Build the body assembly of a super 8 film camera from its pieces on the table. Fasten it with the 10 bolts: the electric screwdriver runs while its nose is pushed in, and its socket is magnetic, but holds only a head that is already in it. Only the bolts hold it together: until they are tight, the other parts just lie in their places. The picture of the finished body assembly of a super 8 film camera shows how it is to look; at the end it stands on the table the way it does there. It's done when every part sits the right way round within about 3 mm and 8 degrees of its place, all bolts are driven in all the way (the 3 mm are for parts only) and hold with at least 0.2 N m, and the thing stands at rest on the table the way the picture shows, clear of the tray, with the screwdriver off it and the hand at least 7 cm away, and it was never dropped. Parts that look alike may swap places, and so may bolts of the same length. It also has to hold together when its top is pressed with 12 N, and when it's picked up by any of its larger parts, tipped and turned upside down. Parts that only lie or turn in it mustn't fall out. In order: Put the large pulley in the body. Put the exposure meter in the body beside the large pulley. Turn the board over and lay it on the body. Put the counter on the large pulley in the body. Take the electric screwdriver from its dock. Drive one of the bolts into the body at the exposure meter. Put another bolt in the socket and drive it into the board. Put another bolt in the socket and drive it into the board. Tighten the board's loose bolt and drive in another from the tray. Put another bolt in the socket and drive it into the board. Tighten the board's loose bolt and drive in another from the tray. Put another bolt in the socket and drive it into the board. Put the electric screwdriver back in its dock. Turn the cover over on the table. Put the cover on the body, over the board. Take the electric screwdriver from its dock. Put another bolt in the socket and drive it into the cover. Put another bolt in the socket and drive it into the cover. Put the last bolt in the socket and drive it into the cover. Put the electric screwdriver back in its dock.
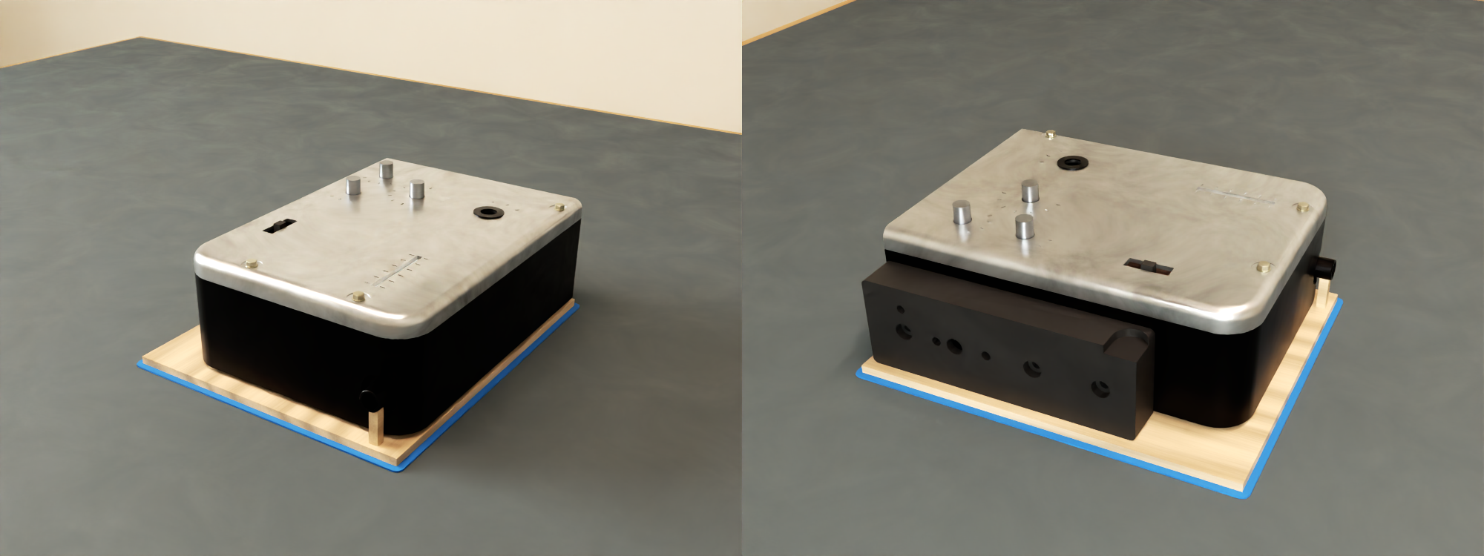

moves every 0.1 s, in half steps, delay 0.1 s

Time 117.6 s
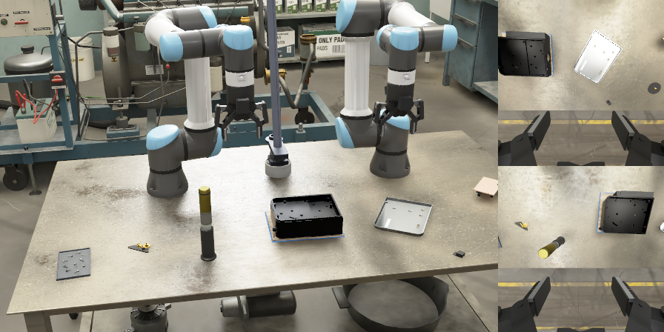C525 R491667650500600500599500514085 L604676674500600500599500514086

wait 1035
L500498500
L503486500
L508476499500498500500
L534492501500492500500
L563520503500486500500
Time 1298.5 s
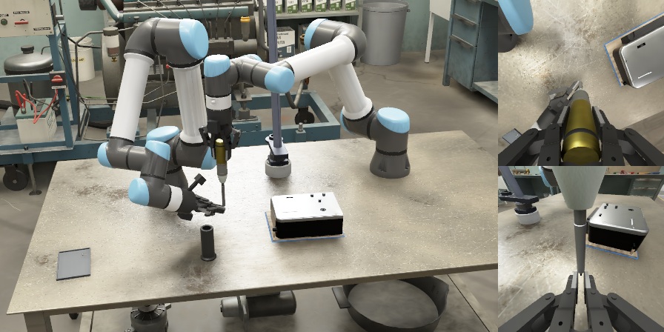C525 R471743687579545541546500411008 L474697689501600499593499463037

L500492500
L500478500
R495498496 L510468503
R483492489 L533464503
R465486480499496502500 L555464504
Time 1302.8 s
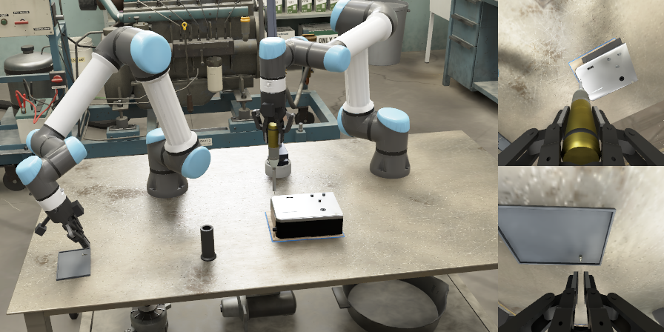C525 R371749649539592510475500597008 L515686691500600499593499463037

hold
hold
hold
hold
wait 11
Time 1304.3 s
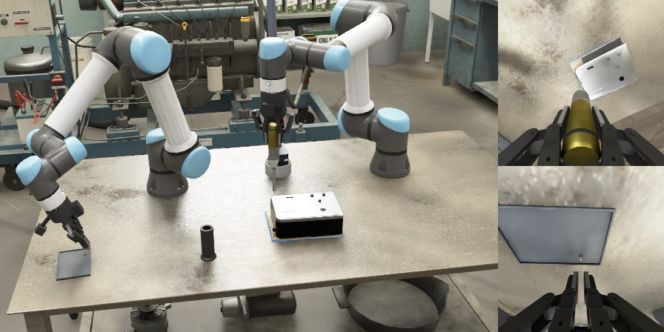C525 R371749649539592510475500597008 L515686691500600499593499463037

hold
hold
hold
hold
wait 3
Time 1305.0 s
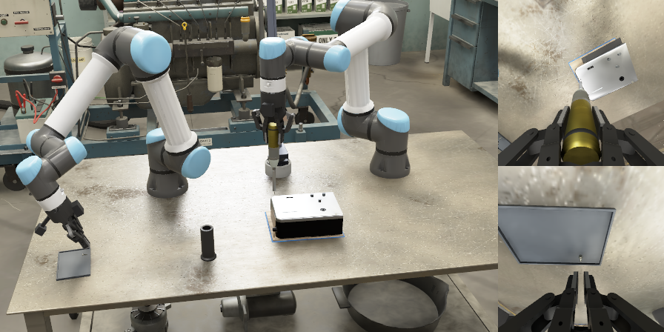C525 R371749649539592510475500597008 L515686691500600499593499463037

hold
hold
hold
hold
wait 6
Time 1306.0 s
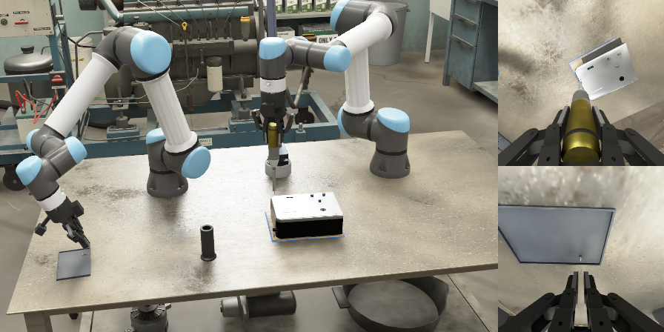C525 R371749649539592510475500597008 L515686691500600499593499463037

hold
hold
hold
hold
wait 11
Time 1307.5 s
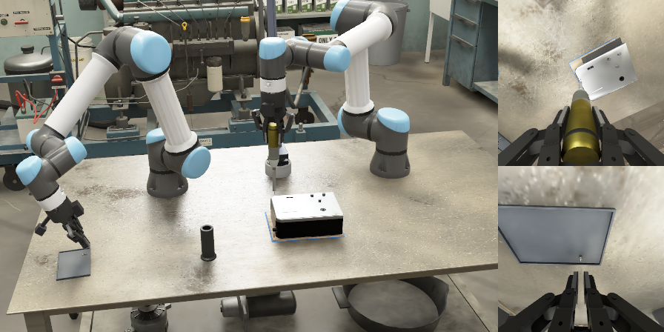C525 R371749649539592510475500597008 L515686691500600499593499463037

hold
hold
hold
hold
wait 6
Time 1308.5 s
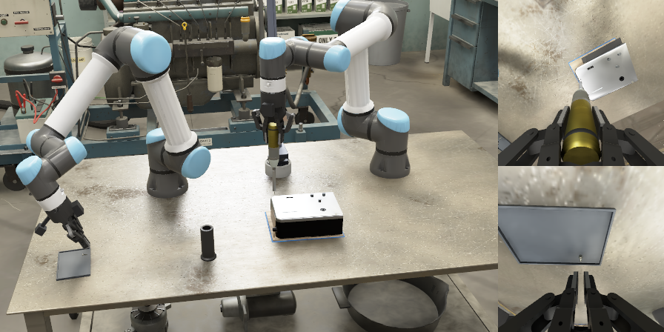C525 R371749649539592510475500597008 L515686691500600499593499463037

hold
hold
hold
hold
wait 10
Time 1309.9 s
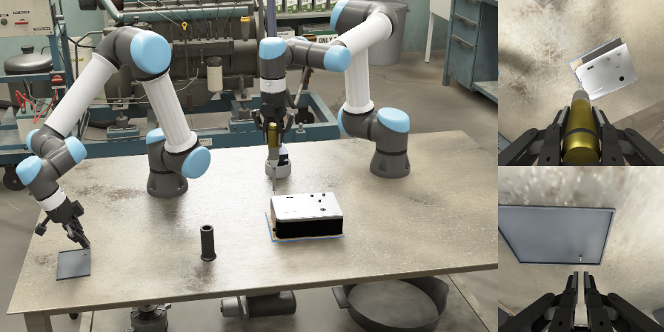C525 R371749649539592510475500597008 L515686691500600499593499463037

hold
hold
hold
hold
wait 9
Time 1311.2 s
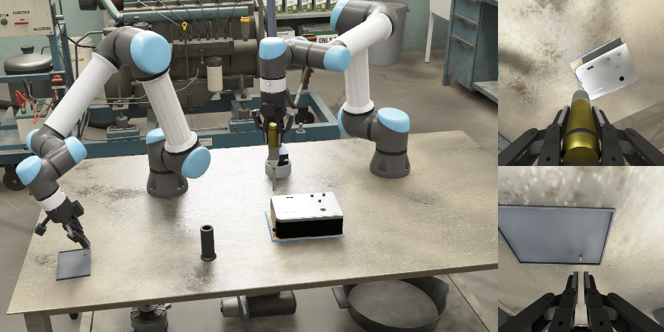C525 R371749649539592510475500597008 L515686691500600499593499463037

hold
hold
hold
hold
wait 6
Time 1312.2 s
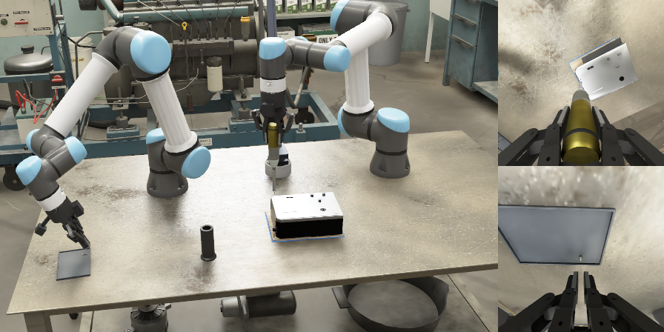C525 R371749649539592510475500597008 L515686691500600499593499463037

hold
hold
hold
hold
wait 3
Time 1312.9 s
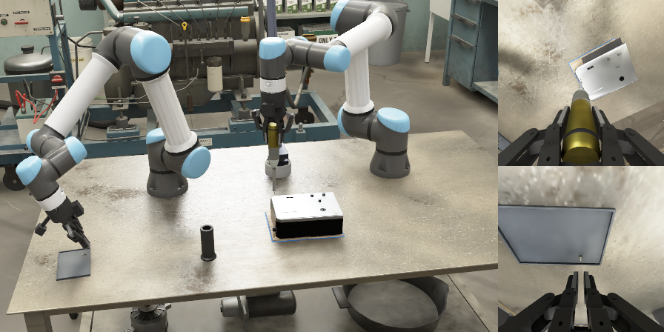C525 R371749649539592510475500597008 L515686691500600499593499463037

hold
hold
hold
hold
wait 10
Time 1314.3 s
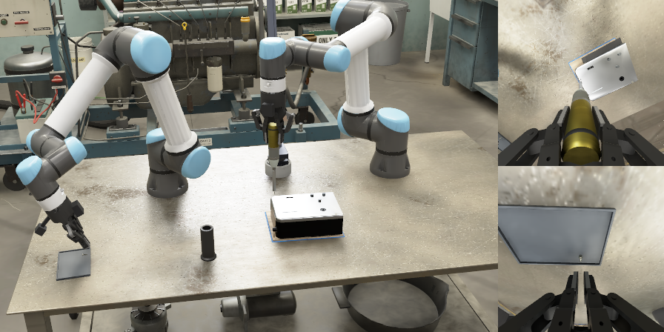C525 R371749649539592510475500597008 L515686691500600499593499463037

hold
hold
hold
hold
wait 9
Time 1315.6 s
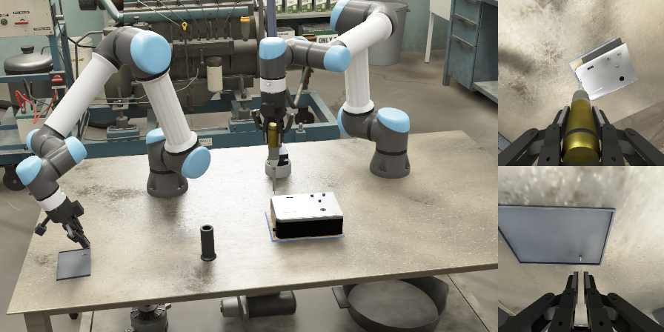C525 R371749649539592510475500597008 L515686691500600499593499463037

hold
hold
hold
hold
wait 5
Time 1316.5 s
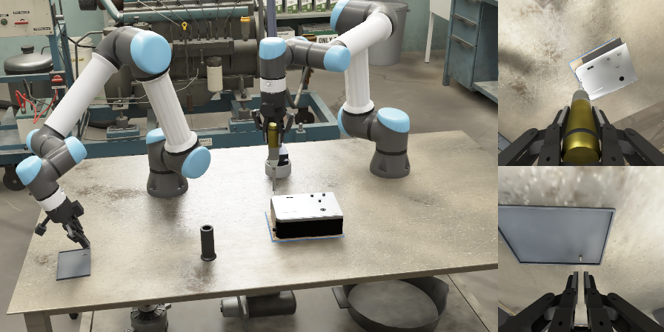C525 R371749649539592510475500597008 L515686691500600499593499463037

hold
hold
hold
hold
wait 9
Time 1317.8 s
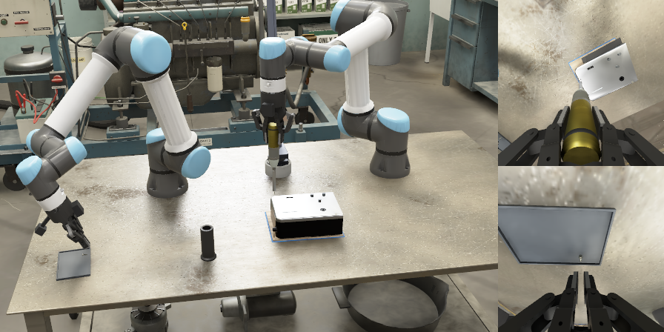C525 R371749649539592510475500597008 L515686691500600499593499463037

hold
hold
hold
hold
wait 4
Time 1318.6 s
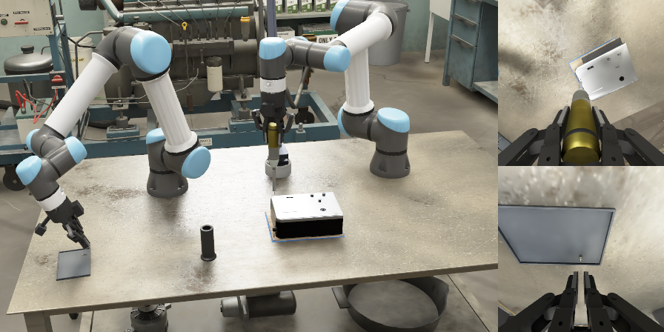C525 R371749649539592510475500597008 L515686691500600499593499463037

hold
hold
hold
hold
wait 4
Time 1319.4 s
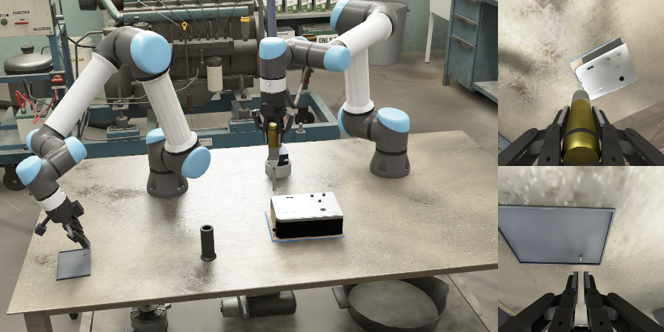C525 R371749649539592510475500597008 L515686691500600499593499463037

hold
hold
hold
hold
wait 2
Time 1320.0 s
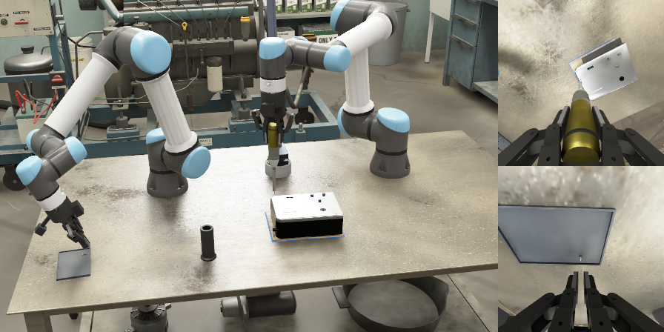C525 R371749649539592510475500597008 L515686691500600499593499463037

hold
hold
hold
hold
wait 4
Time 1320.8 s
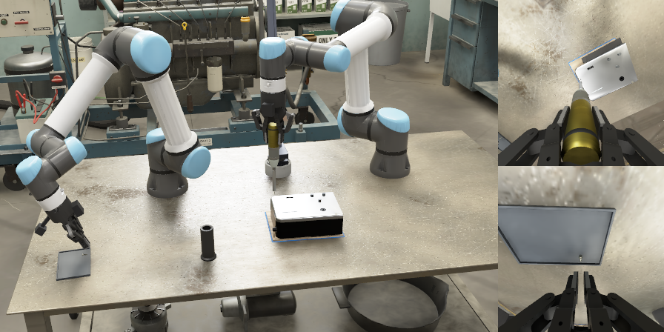C525 R371749649539592510475500597008 L515686691500600499593499463037

hold
hold
hold
hold
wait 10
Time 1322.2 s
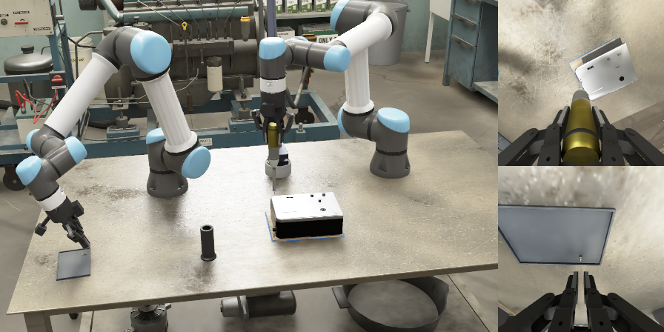C525 R371749649539592510475500597008 L515686691500600499593499463037

hold
hold
hold
hold
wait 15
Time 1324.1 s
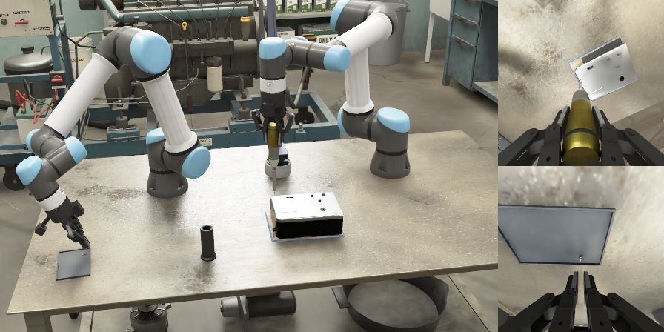C525 R371749649539592510475500597008 L515686691500600499593499463037

hold
L500500500
R500508500500498500500 L500508500
R500518500500496500500 L500516500
R500524500500496500500 L500522500
R499524502500496500500 L499526502
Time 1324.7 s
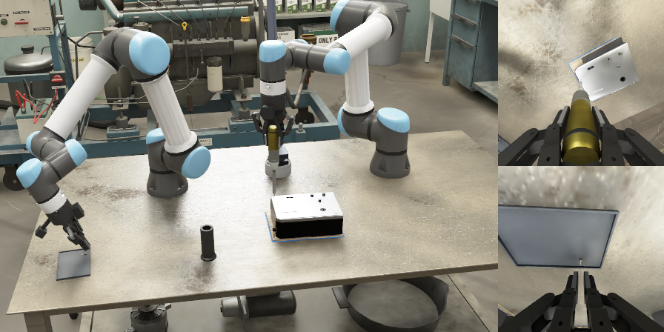C525 R371751649539592511473500596008 L515688691500600499593499463037

R499520502 L499520502
R498514499 L502510501
L502504501
R498502499 L500504500
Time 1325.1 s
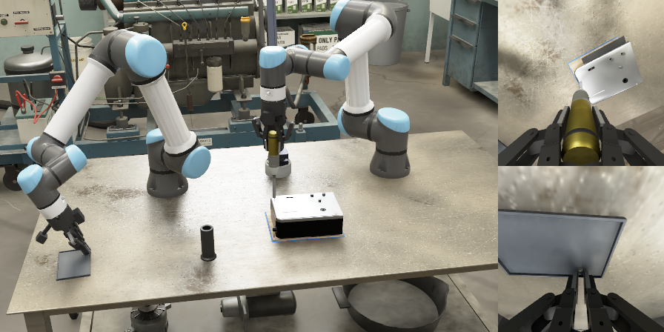C525 R371755649539591511472500596008 L515693692500600499593499463037

L500502500
R500502500500500500495 L502502501
hold
R501502498500500500494
